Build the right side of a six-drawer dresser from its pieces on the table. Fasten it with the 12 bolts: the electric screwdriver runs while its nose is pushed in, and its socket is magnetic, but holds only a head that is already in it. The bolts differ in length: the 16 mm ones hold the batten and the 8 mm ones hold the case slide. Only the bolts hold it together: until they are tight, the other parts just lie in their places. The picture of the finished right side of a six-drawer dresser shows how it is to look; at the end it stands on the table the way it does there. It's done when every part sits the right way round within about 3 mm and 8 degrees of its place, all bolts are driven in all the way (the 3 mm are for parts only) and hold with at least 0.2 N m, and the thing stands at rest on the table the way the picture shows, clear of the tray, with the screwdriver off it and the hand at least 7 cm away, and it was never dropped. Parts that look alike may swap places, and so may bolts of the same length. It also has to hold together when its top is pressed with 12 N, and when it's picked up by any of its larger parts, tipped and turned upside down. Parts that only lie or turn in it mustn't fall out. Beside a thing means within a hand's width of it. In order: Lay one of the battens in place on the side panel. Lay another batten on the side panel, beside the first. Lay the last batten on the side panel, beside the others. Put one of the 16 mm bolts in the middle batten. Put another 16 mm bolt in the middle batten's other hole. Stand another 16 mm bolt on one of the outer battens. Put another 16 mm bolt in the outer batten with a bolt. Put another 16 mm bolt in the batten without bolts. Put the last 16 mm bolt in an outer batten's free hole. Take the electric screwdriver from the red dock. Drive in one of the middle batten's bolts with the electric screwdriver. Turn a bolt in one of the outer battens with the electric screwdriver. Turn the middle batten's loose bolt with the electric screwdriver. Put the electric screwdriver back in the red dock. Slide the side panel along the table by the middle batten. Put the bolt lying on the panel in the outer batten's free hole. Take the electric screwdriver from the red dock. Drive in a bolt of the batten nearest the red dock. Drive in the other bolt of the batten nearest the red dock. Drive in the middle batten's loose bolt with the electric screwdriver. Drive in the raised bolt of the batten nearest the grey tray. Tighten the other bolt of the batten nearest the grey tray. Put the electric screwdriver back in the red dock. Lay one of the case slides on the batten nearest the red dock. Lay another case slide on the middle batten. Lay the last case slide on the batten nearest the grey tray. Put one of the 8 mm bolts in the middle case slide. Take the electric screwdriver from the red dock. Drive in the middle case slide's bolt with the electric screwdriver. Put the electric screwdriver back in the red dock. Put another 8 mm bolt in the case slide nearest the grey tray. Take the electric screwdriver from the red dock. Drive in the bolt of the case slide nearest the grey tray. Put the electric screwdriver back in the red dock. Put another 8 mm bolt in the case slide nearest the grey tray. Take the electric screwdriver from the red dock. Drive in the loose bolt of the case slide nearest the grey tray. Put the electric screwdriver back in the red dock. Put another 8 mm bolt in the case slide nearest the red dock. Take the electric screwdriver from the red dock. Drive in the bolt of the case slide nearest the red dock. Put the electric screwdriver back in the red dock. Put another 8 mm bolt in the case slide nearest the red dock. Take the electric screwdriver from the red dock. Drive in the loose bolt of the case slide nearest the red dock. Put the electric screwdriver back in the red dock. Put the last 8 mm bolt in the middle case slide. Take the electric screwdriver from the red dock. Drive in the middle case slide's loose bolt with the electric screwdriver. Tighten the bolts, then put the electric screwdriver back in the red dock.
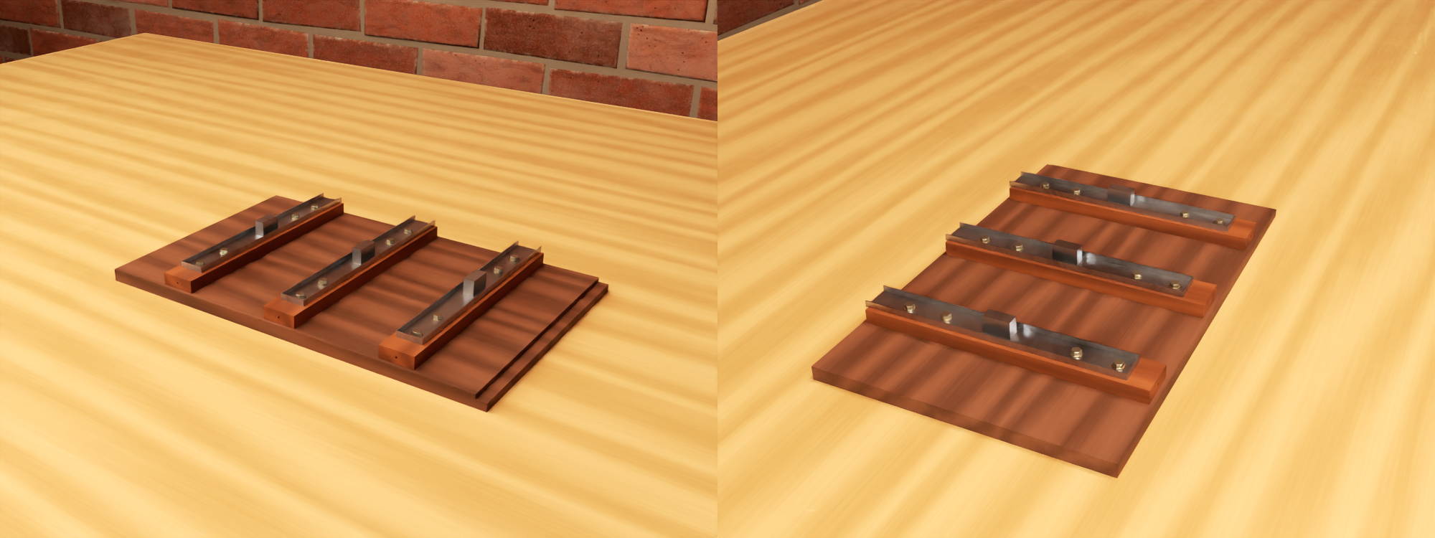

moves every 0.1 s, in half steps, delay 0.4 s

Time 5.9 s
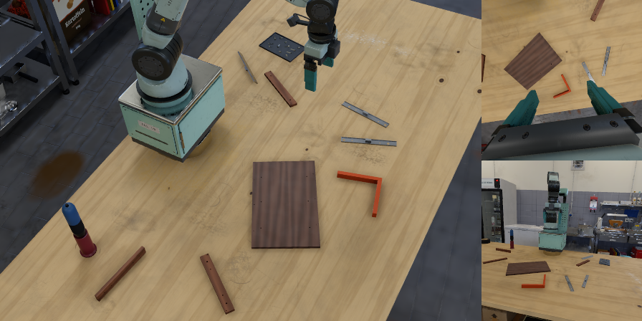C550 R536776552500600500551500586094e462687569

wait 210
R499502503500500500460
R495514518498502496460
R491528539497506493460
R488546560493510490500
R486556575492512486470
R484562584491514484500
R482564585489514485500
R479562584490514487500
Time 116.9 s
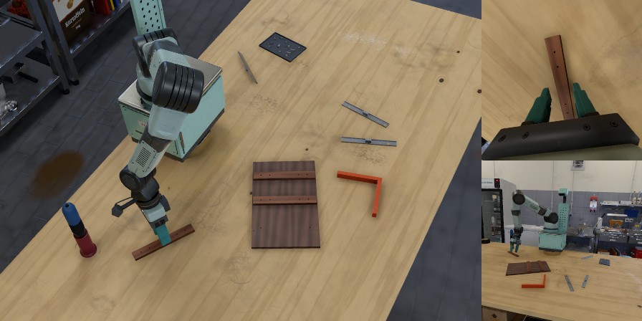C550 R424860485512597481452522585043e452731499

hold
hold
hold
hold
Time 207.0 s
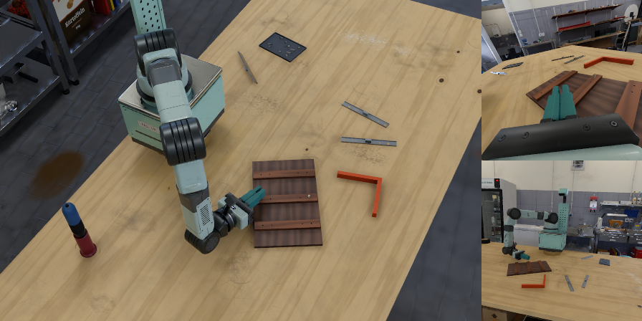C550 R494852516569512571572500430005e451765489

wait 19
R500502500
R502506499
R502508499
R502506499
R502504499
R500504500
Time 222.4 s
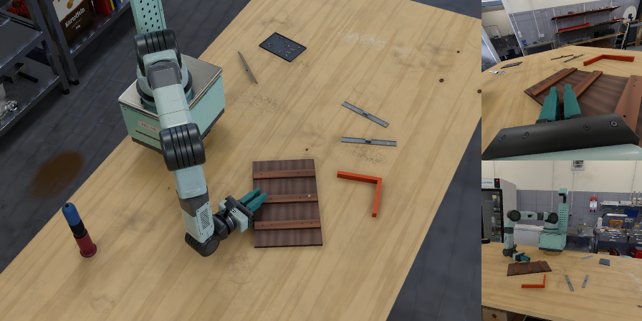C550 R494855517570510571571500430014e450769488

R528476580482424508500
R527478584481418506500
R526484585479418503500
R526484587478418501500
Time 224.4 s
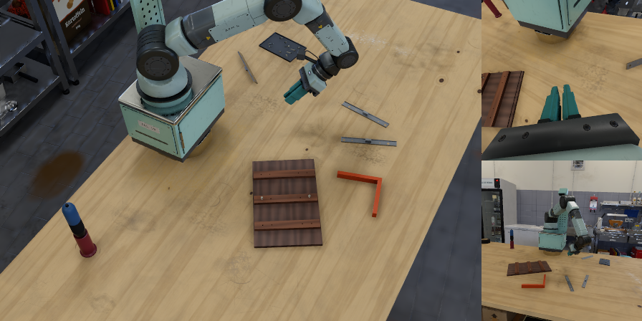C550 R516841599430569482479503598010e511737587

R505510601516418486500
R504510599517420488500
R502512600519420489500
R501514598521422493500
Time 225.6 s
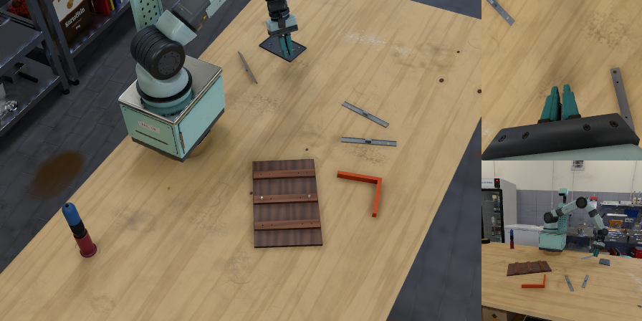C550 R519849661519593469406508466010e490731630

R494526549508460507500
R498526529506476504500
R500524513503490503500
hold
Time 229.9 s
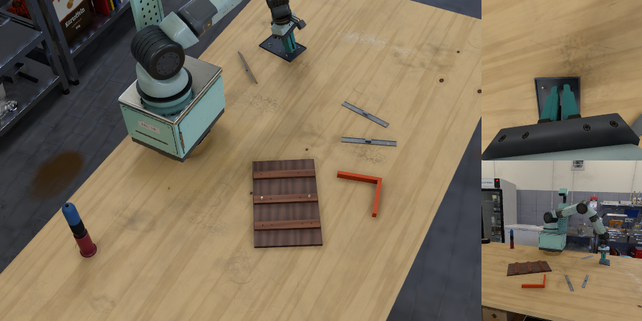C550 R523861680521598497445509417010e497742629

hold
hold
hold
hold
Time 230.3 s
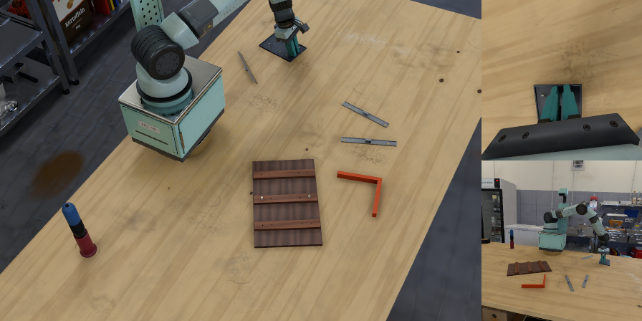C550 R525863678521598497445509417010e498744629

R500500500499502498500
R500502500497502499500
R501504502
hold
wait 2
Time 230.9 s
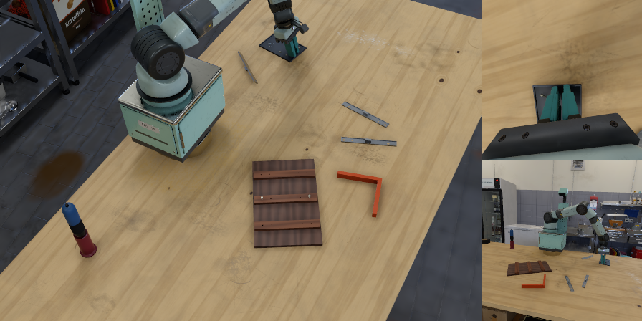C550 R525863678521598497444509417010e498744629

hold
hold
R500500500500500500503
hold
hold
R500500500500500500495
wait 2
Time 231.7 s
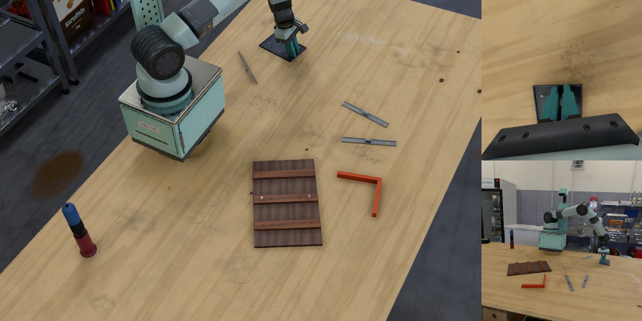C550 R525864678521598496444509417010e498745629

hold
hold
R500500500500500500497
hold
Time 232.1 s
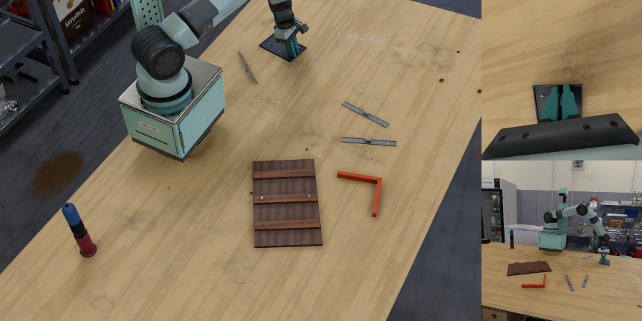C550 R525864678521598496444509417006e498745629

hold
hold
hold
hold
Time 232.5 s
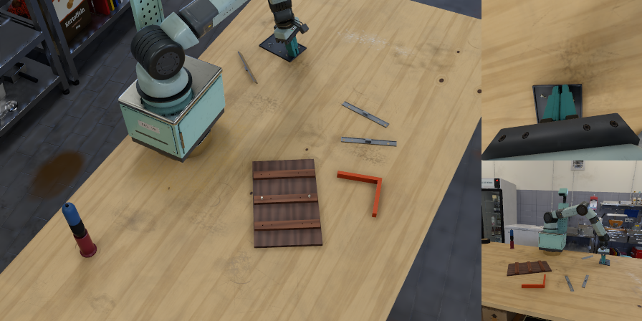C550 R525864678521598496444509417005e498745629

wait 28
R499496498
R500480496
R504464489499504498500
R509456467495510494500
R513458441488516488500
R516462414484520483500
R517462393480526481500
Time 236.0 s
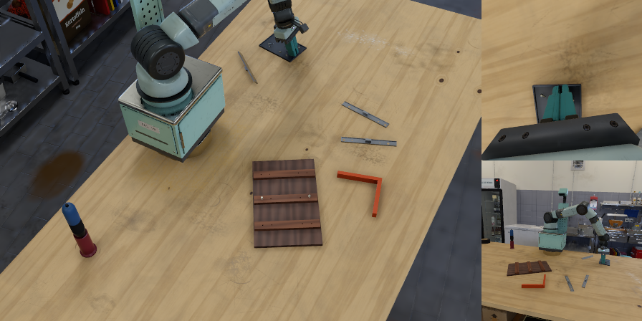C550 R525863678521598496444509417005e497744629

R517466384477528480500
R517468384476530480500
R517472384474530481500
R516476381472530482500
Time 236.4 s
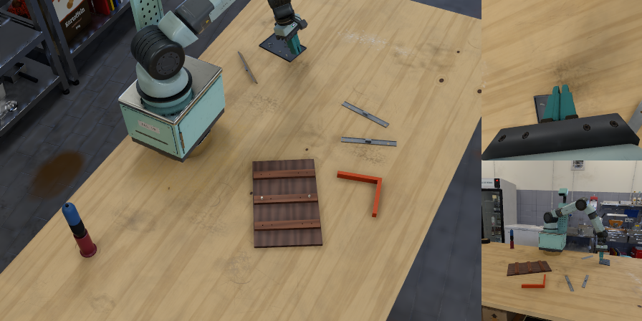C550 R527854667528595487437508423005e494734627

R512478378473530484500
R511480379471532485500
R508482378470532487500
R506486378470532487500
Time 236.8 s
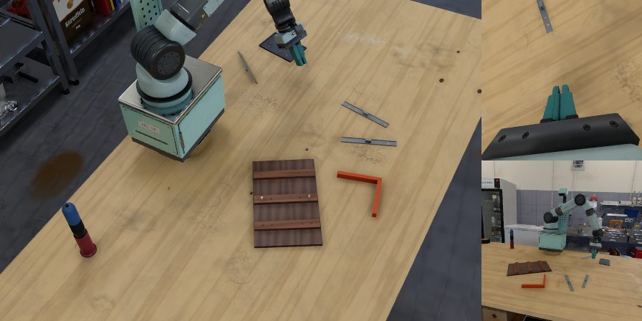C550 R531847643535587466423506436005e490726627

R505490381471530489500
R503492382469530490500
R502492378468532493500
R498494384469530494500
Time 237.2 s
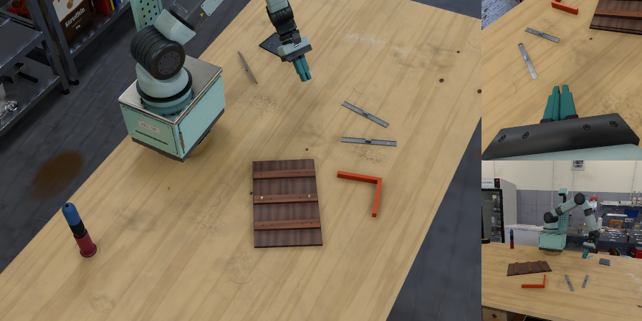C550 R533843618534574442411504454005e490726626

R496498385469530494500
R493500384467530495500
R492504381466532498500
R491506383467532500500
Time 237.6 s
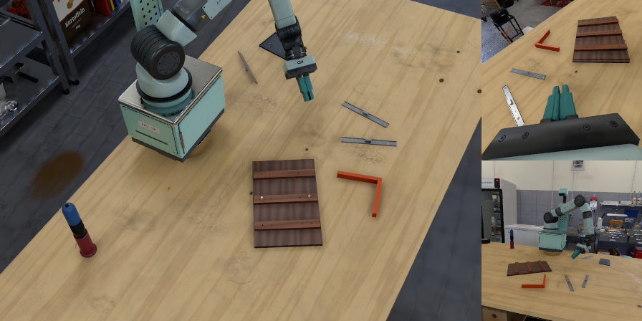C550 R533841593523557421404502473005e494732625

R490510386470532501500
R489512393470530503500
R489516404473526504500
R488522420477522504500
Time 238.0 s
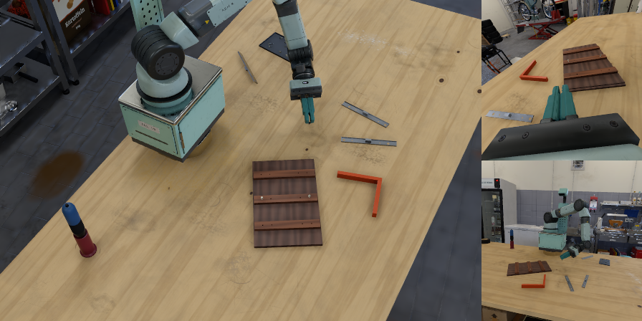C550 R532841569505537407400501495005e502743621

R491528438484516503500
R494534459488510503500
R498534481
R499530494498502501500
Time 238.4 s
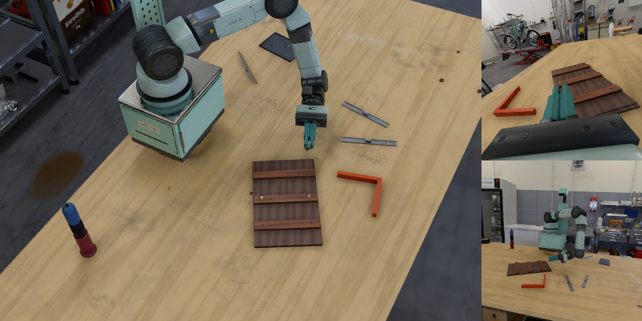C550 R529844547484516403401501516005e510758613

R500516500
hold
hold
hold
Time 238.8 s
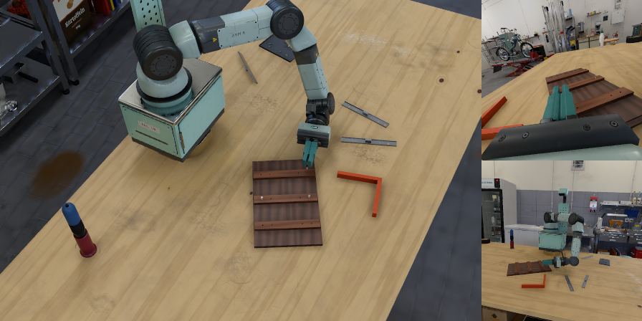C550 R528850538475507403403500525005e513771607

hold
hold
hold
hold
hold
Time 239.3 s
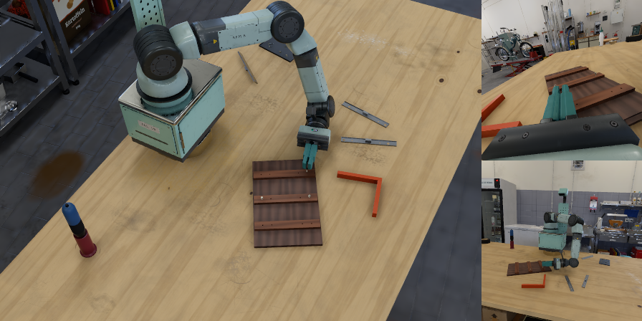C550 R528852538475507403403500525005e514773606

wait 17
R500502500
R501506502
R501508502
R500508500
R500506500
R500504500
R501504502
R500504500
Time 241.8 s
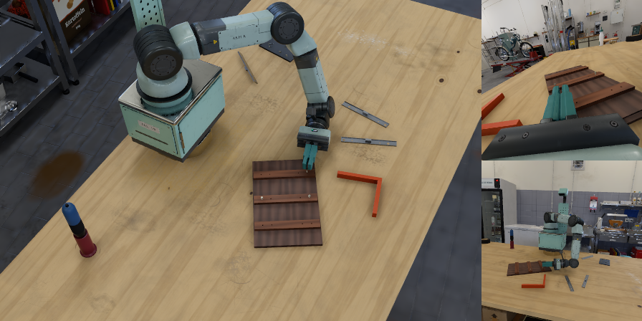C550 R528854538475507403403500525005e514774607

R500506500
R500506500
hold
R500502500
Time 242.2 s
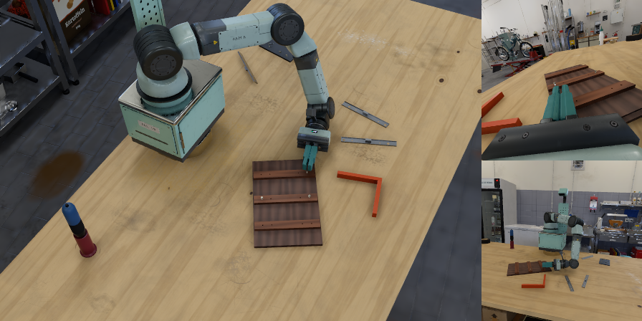C550 R528855538475507403403500525005e514775606

hold
hold
hold
hold
hold
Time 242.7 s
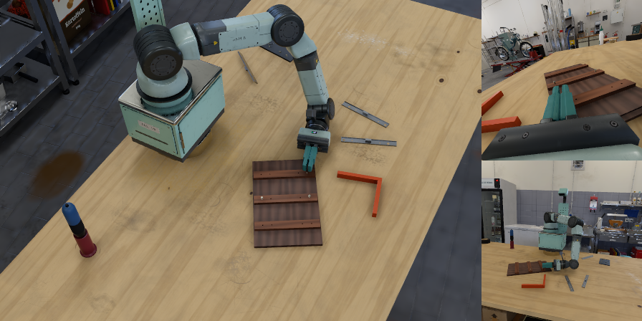C550 R528855538475507403403500525005e514776606

hold
hold
hold
hold
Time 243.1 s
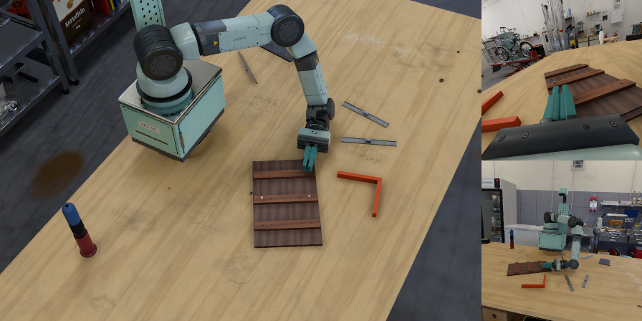C550 R528856538475507403403500525005e514776606

hold
hold
hold
hold
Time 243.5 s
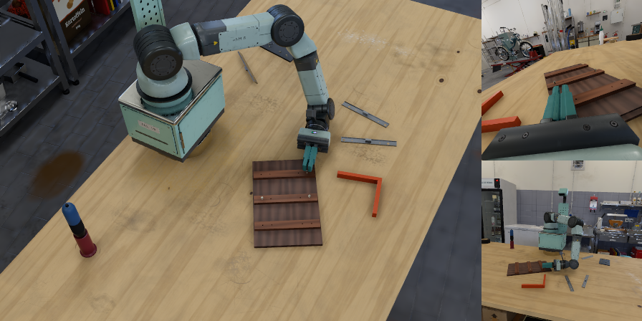C550 R528856538475507403403500525005e514776606

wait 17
R500500500500500500514
R500500500500500500509
hold
hold
hold
R501486502
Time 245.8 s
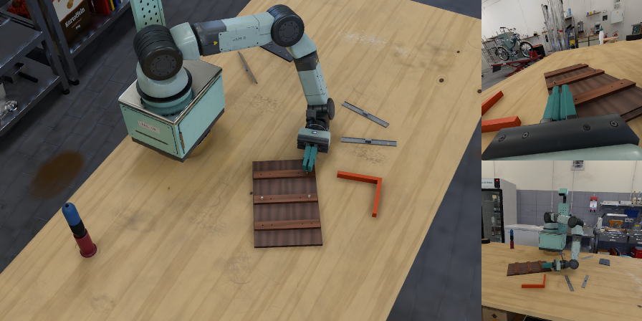C550 R528856538475507403403500525005e514776606

R502468504502500499496
R513458518505494498500
R525460539512488497500
R537464567518482496500
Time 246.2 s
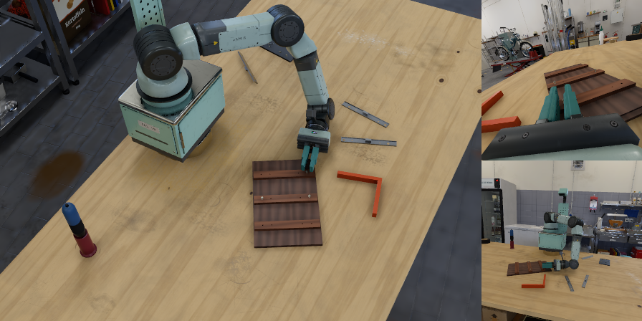C550 R528855538475507403403500525014e514776606

R546468587525476497500
R550472600530472497500
R548478606531472497500
R541484609530472497500
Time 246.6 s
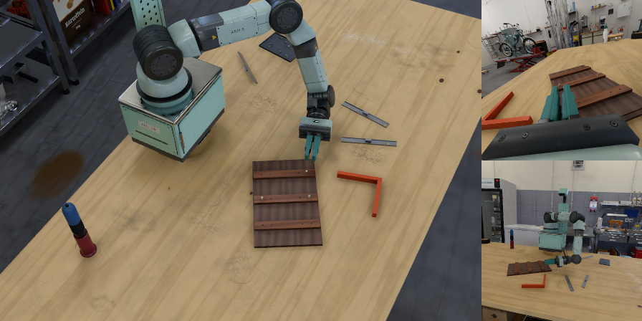C550 R531847544481513403402501520010e513766609

R536486613530472499500
R528490615529472502500
R525492616529472502500
R519496619528474505500
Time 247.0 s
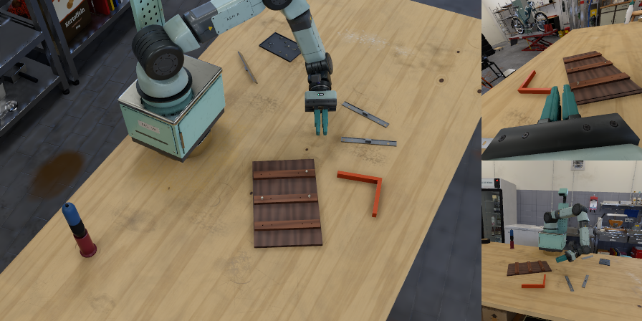C550 R541842564500533406400501500010e507750616

R514500621529474506500
R507502620529474506500
R499504619527474507500
R494506622527474507500
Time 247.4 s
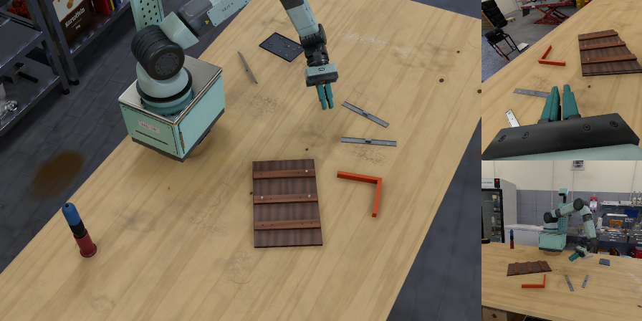C550 R547840588518552417402502481010e501739621

R488510622528474509500
R481512623527474510500
R476516621526474513500
R471518619526474513500
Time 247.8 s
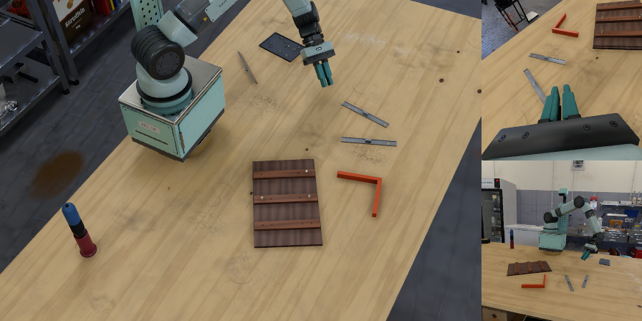C550 R548840613529568433407503463010e496733623

R466518619526474513500
R458520616524476513500
R455522613523476516500
R451524608523476516500
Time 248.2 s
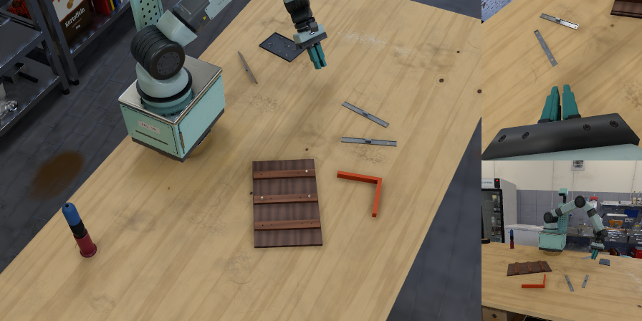C550 R545843638534582453415505448010e493731626

R447526606521476517500
R445530596518478516500
R444530589517480514500
R451530571515484513500
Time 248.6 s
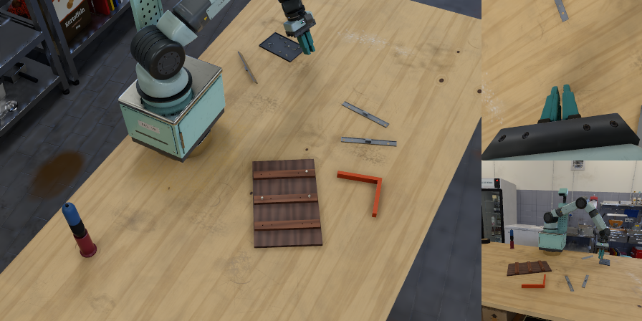C550 R536847662531591473425507435010e492733629

R457528559512488512500
R473528537508492507500
R486526522
R496518506501498502500
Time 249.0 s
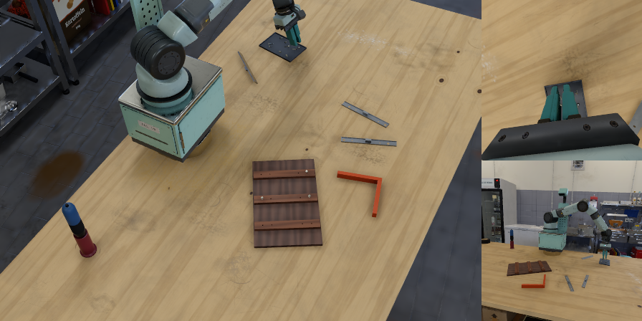C550 R525853681525596489434508425010e492738633

hold
hold
hold
hold
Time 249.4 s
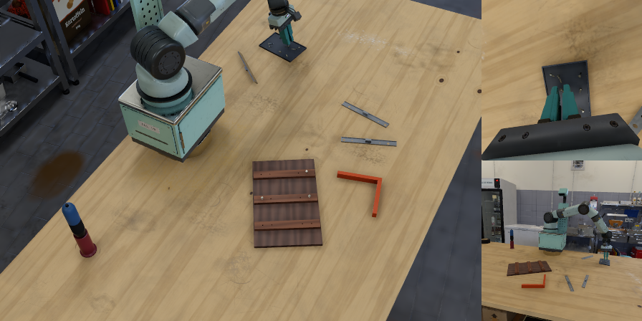C550 R520858688521598495438509422010e492743635

hold
hold
hold
R500502500
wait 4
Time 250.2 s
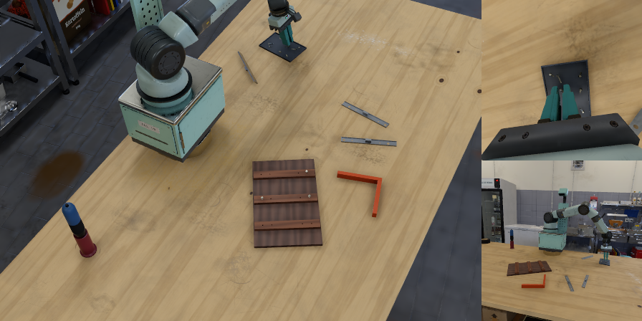C550 R520859688520598495438509422010e493744635

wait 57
R497496503500502500500
R490492516495508502500
R482488528492512506500
R475490531491514509500
R480496524494512507500
R489510514
